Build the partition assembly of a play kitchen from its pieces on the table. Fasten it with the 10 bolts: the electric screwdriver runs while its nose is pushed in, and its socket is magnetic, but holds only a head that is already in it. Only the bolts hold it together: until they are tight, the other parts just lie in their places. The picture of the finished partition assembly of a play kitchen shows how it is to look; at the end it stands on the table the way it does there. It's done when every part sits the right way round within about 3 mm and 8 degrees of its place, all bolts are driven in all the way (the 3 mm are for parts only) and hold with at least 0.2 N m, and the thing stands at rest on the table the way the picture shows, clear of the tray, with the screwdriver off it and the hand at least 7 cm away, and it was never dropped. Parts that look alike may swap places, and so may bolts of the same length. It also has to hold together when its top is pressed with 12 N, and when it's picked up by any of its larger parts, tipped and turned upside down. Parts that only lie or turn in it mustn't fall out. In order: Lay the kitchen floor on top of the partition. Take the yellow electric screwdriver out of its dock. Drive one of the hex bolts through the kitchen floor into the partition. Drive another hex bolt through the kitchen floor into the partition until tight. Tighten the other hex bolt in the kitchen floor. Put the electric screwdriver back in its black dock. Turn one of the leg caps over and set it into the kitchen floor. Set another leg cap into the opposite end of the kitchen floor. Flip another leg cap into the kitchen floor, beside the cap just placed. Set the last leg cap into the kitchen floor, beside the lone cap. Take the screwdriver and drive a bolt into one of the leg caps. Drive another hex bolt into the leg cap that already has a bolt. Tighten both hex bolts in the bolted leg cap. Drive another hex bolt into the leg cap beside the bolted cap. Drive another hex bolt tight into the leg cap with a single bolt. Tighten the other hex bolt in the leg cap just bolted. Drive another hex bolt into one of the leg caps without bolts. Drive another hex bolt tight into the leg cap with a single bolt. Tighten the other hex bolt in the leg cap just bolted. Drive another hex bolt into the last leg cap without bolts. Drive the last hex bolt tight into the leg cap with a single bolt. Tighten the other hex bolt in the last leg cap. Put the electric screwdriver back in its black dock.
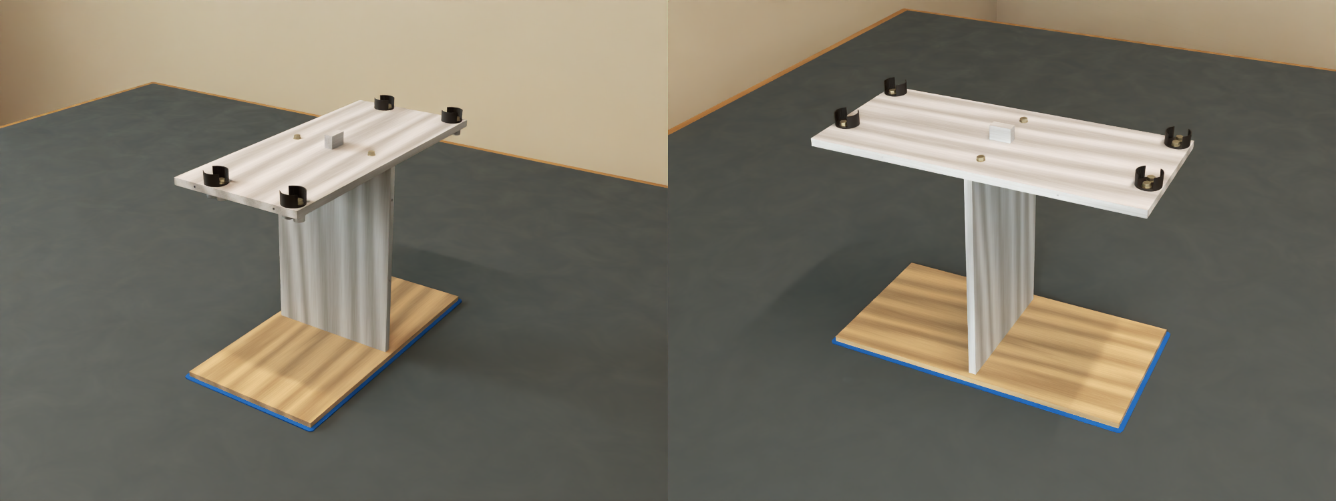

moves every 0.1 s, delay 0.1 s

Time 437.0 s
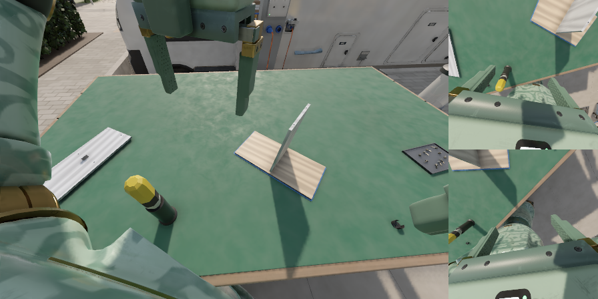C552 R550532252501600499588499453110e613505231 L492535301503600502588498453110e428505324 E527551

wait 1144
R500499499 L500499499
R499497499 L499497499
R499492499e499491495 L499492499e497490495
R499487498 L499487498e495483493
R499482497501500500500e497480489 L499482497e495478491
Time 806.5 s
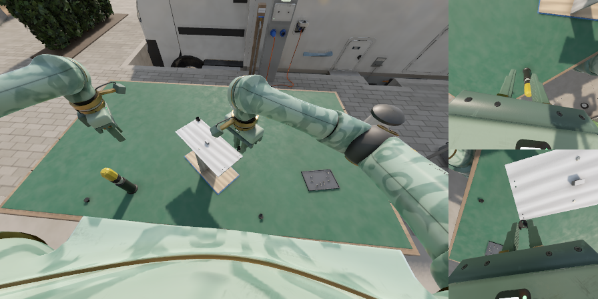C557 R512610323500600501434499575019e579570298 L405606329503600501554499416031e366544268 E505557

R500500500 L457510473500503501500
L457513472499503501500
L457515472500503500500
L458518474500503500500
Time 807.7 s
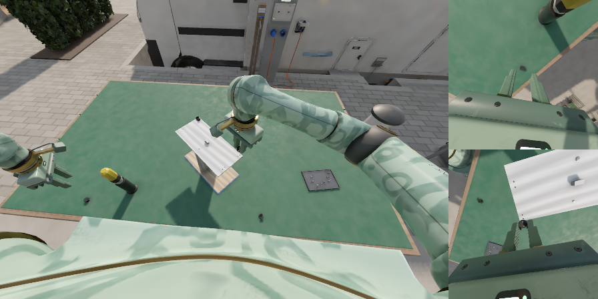C557 R512610323500600502434499575019e579570298 L355636299503600499541498409031e361537243 E505557

L480543485501503501500
L485539488501503501500
L490534491
L494530495500501500500
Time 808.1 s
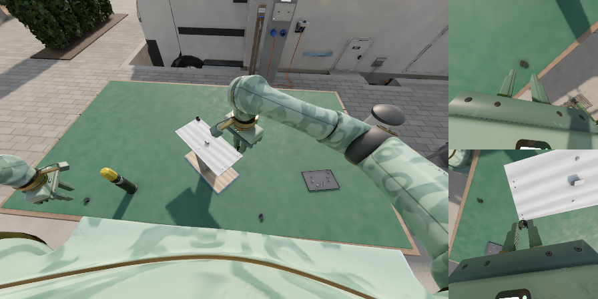C557 R512610323500600502434499575019e579570298 L348653294503600500538499407031e362542249 E505557

L497522498
L499513500
L500506500
L501502500
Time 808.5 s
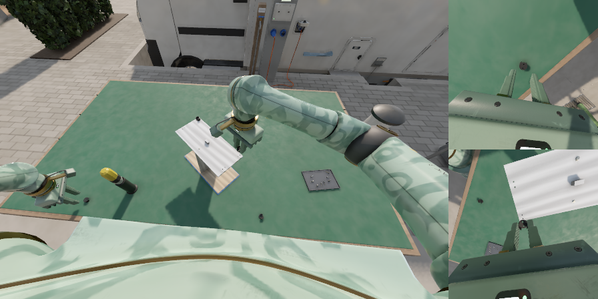C557 R512610323500600502434499575019e579570298 L348660293503600499537498407031e363546253 E505557

hold
hold
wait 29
R500501500 L500501500500500500497
R500503500500499500500 L501505500
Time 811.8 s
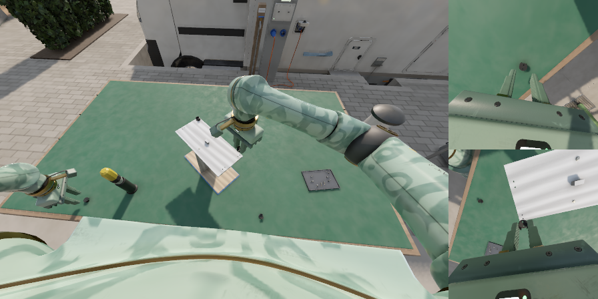C557 R512610323500600502434499575019e579570298 L348660294503600500537498407031e363546254 E505557

R500507499 L502510501
R500512499 L502514502500499500500
R500515498 L502515502
R500516499500499500500 L501514500
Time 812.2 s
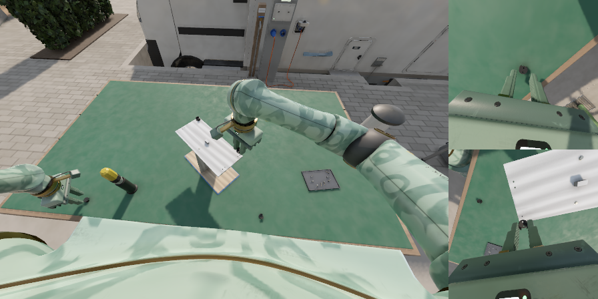C557 R512614323500600501434499575019e578574296 L348665294503600499538498408028e364550257 E505557

R500514499 L501510499e503505509
R500510499 L501506500
R501506499 L500502501
R501504500 L500501499500499500500
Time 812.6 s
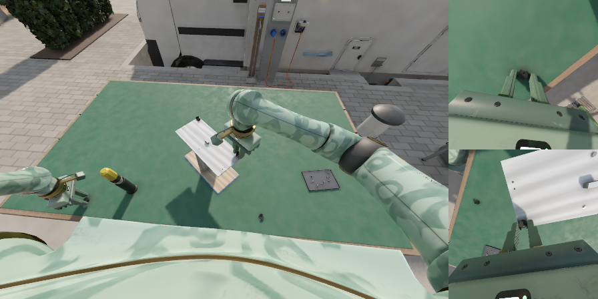C557 R512618322500600501433499574019e578577295 L349668294503600500538498408028e365552260 E505557

R501503500
R500502500
L501500500
hold
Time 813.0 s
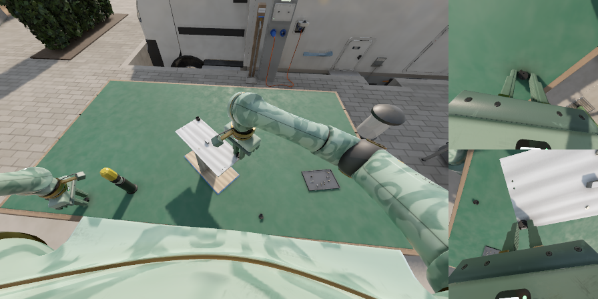C557 R512620323500600501433499574019e578577294 L348669294503600500539498408028e365552260 E505557

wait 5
L500500500
L500500500500500500472
hold
L500500500
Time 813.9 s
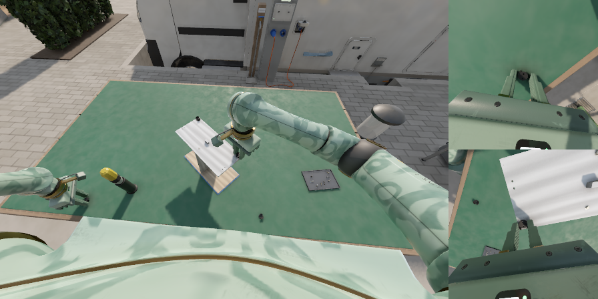C557 R512620323500600501433499574019e578577294 L349669294503600500539498408019e365552260 E505557

hold
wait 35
L500499500
R500501500500500500515 L500496501
R500501500500500500509 L501489501
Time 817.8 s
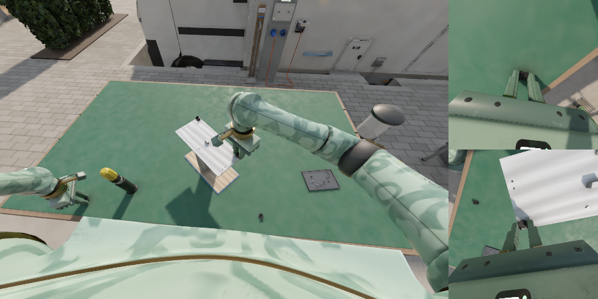C557 R512620323500600501433499574019e578577294 L349669294503600499539498408019e365552260 E505557

L503482501500499499500
L506473500500498497500
R500498499 L510466501499496494500
R500494499 L515460501498494491500
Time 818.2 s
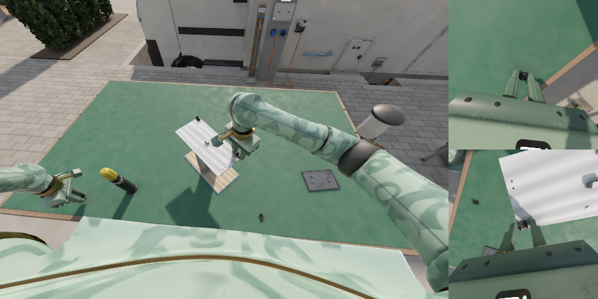C557 R512620323500600501433499574028e578578294 L350660295506600500541497409019e362545253 E505557

R500489499500500500505 L520456502498493488500
R501484500500502501500e503492502 L524454503498492487500
R501481499500505504497 L526454503497491487500
R500482500500511507500 L529456505496491486500
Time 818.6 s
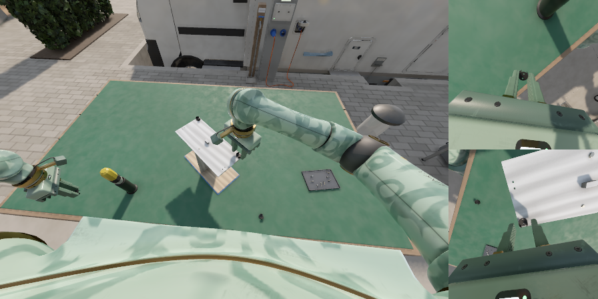C557 R512615323499600502434498575031e579575295 L359642296521598499549488414019e361538244 E505557

R500485501499517511500 L534458507496492486500
R501488503498522514500 L539460509496492486500
R501491503497525517500 L542463510495492486500
R501492502495526518500e518516482 L544466510495492486500
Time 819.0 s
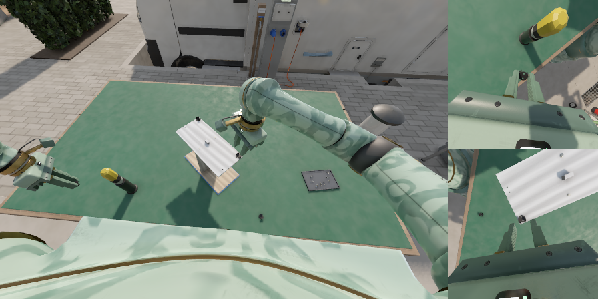C557 R512610323485599502453491588030e584575293 L371627298537593498556476420019e361536240 E505557

R500492502494526518500 L545468511495492487500
R500491503492525518500 L547469512495492487500
R501491503491524519500 L550470511494493486500
R502490502489524519500 L551473510493493486500
